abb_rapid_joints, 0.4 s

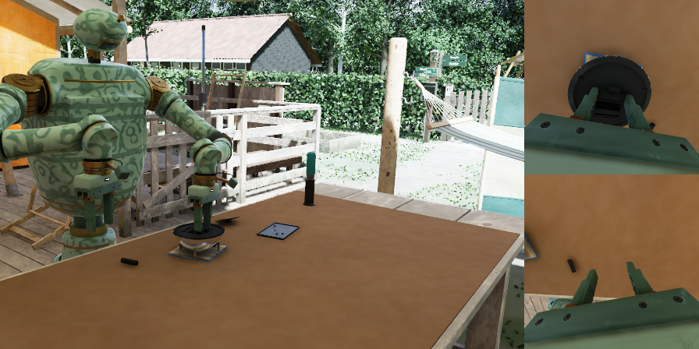R joints 67 51 -62 103 114 -121 70, 481 -280 167, 0 0 -100, 29 -96 0, 52. L joints 62 19 -68 88 93 -112 114, 489 59 82, 3 -8 -100, 29 -95 8, 47. Torso joints 324. Base. Camera 1446 -935 522, -59 78 -20, 80 60 3
T_ROB_R: MoveAbsJ [67.2,50.9,-61.8,103.0,113.8,-120.6,70.4], vmax, fine, tool0;
T_ROB_R: g_MoveTo 52.4;
T_ROB_L: MoveAbsJ [61.9,18.5,-68.1,87.8,93.4,-112.0,114.0], vmax, fine, tool0;
T_ROB_L: g_MoveTo 47.4;
Set_torso [323.7];
Set_base [0.0,0.0,0.0];

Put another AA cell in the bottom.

T_ROB_R: MoveAbsJ [67.3,50.9,-61.8,103.1,113.8,-120.6,70.5], vmax, fine, tool0;
T_ROB_L: MoveAbsJ [62.9,16.8,-69.7,85.3,94.3,-114.1,115.4], vmax, fine, tool0;
T_ROB_L: g_MoveTo 29.9;
Set_base [0.0,-0.1,0.0];
